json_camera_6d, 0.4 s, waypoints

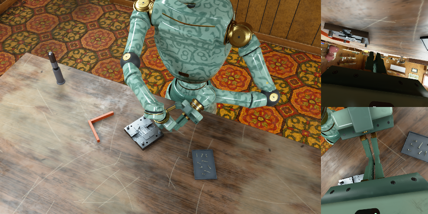R 60 82 1454, 41 33 85, 58 62 -53, 6. L 71 91 1475, -71 71 6, 58 63 -52, 7. Base. Camera 1279, -2 -63 -77
{"right": {"position": [0.060, 0.082, 1.454], "rotation": [0.703, -0.708, -0.062, 0.580, 0.622, -0.526], "gripper": 0.006}, "left": {"position": [0.071, 0.091, 1.475], "rotation": [0.407, 0.331, 0.851, 0.581, 0.626, -0.521], "gripper": 0.007}, "base": [0.000, 0.000, 0.000]}

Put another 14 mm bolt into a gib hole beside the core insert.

{"right": {"position": [0.058, 0.080, 1.451], "rotation": [0.698, -0.714, -0.050, 0.594, 0.617, -0.516], "gripper": 0.000}, "left": {"position": [0.087, 0.077, 1.472], "rotation": [0.406, 0.331, 0.852, 0.582, 0.625, -0.520], "gripper": 0.009}, "base": [0.000, 0.000, 0.000]}
